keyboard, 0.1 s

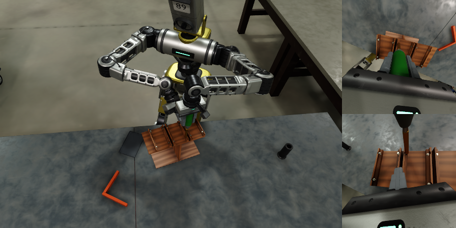R 85 900 659, 42 69 -58, -81 -1 -59, 0. L 96 791 592, -1 100 0, -94 -1 -35, 33. Base. Camera 1880, 2 78 62, 100 -3 0

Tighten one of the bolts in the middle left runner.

L> x33
